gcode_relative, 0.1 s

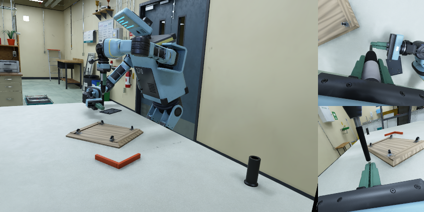R 451 90 79, -17 97 -16, 99 17 0, 2. L 449 99 243, -1 0 -100, 0 -100 0, 31. Base. Camera 966 1506 419, -55 -81 -20, -83 55 6

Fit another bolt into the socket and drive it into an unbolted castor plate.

T1 G91 G1 X0.0 Y0.0 Z0.0 A0.0 B0.0 C0.0 S0.0
T2 G91 G1 X1.0 Y0.4 Z-1.7 A0.0 B0.0 C0.0 S0.3
